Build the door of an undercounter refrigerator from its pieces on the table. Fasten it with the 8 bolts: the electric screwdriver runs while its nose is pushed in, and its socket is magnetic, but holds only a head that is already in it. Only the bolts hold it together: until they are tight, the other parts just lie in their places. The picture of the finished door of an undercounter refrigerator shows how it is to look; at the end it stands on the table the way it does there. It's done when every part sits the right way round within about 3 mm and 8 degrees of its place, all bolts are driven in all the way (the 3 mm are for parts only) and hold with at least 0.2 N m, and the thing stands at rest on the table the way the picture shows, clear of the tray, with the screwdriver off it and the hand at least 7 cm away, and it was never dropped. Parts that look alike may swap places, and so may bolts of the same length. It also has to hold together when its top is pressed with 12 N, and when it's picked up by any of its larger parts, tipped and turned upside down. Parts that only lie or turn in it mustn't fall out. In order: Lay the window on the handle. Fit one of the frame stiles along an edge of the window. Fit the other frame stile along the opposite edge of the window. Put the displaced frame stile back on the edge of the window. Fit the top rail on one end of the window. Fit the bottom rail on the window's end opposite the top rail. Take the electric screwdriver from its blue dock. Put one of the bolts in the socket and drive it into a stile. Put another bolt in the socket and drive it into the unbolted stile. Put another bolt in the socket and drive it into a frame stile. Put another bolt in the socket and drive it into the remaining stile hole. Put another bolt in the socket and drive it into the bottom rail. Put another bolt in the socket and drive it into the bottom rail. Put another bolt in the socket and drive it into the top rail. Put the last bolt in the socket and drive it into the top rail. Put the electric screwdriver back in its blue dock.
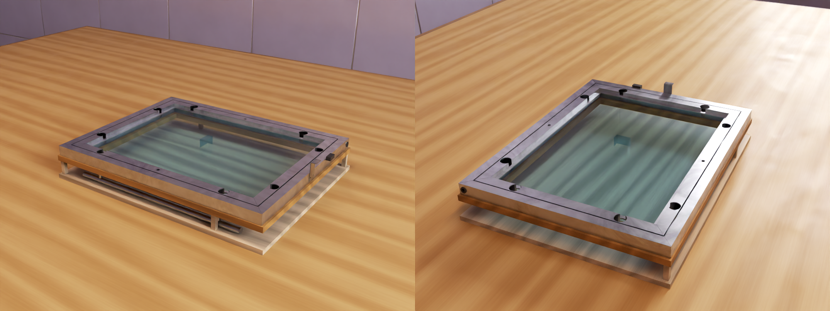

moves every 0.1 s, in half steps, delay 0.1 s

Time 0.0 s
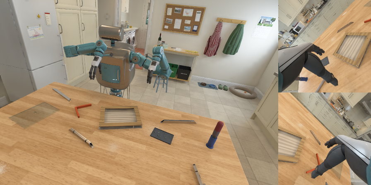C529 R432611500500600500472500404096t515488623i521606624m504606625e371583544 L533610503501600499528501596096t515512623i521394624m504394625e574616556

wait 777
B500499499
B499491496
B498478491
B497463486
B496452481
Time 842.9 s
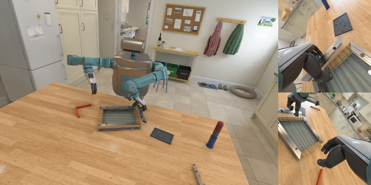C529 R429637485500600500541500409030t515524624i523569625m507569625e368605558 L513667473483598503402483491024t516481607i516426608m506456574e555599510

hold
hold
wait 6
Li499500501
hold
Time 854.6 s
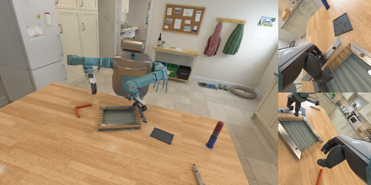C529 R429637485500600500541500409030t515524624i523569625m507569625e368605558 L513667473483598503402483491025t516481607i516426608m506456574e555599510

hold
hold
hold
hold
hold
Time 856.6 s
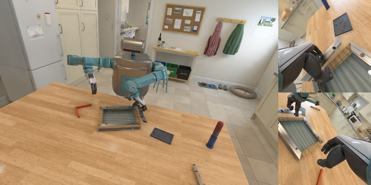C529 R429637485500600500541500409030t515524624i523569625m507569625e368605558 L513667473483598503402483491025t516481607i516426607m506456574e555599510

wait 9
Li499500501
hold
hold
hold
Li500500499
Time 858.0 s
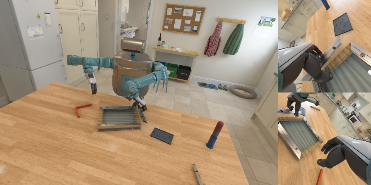C529 R429637485500600500541500409030t515524624i523569625m507569625e368605558 L513667473483598503402483491025t516481607i516425608m506456574e555599510

hold
hold
hold
hold
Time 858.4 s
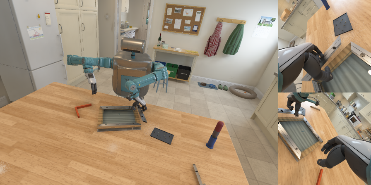C529 R429637485500600500541500409030t515524624i523569625m507569625e368605558 L513667473483598503402483491025t516481607i516425608m506456574e555599510

Li500501500
hold
hold
hold
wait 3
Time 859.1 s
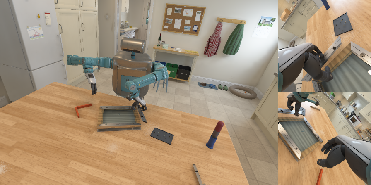C529 R429637485500600500541500409030t515524624i523569625m507569625e368605558 L513667473483598503402483491025t516481607i516426608m506456574e555599510

hold
hold
Li500500499
hold
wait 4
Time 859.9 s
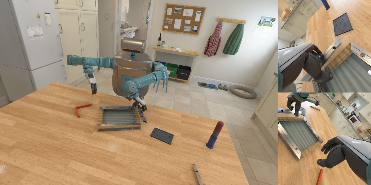C529 R429637485500600500541500409030t515524624i523569625m507569625e368605558 L513667473483598503402483491025t516481607i516426607m506456574e555599510

hold
Li499499501
hold
hold
hold
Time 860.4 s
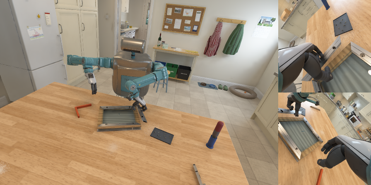C529 R429637485500600500541500409030t515524624i523569625m507569625e368605558 L513667473483598503402483491025t516481607i516425608m506456574e555599510

Li500501500
hold
hold
Li500501499
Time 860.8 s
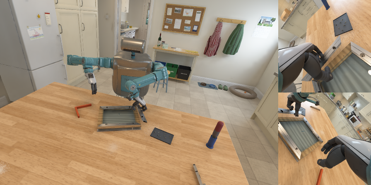C529 R429637485500600500541500409030t515524624i523569625m507569625e368605558 L513667473483598503402483491025t516481607i516425608m506456574e555599510

hold
hold
hold
hold
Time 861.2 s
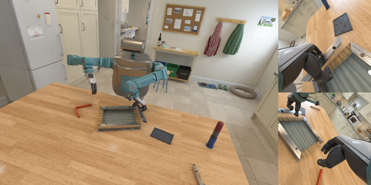C529 R429637485500600500541500409030t515524624i523569625m507569625e368605558 L513667473483598503402483491025t516481607i516426607m506456574e555599510

hold
hold
Li500499500
hold
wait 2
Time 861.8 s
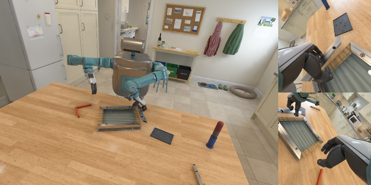C529 R429637485500600500541500409030t515524624i523569625m507569625e368605558 L513667473483598503402483491025t516481607i516425607m506456574e555599510

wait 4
Li499501500
hold
Li500501500
hold
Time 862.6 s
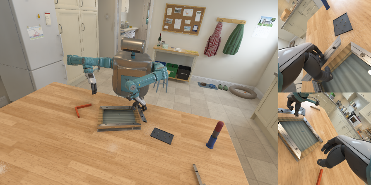C529 R429637485500600500541500409030t515524624i523569625m507569625e368605558 L513667473483598503402483491025t516481607i516426608m506456574e555599510

hold
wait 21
Li500499500
hold
hold
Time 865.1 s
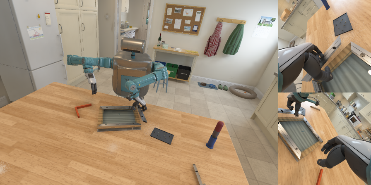C529 R429637485500600500541500409030t515524624i523569625m507569625e368605558 L513667473483598503402483491025t516481607i516425608m506456574e555599510

hold
Li500501500
hold
hold
hold
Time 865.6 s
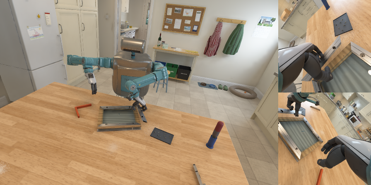C529 R429637485500600500541500409030t515524624i523569625m507569625e368605558 L513667473483598503402483491025t516481607i516425608m506456574e555599510

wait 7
Li500500499
hold
hold
hold
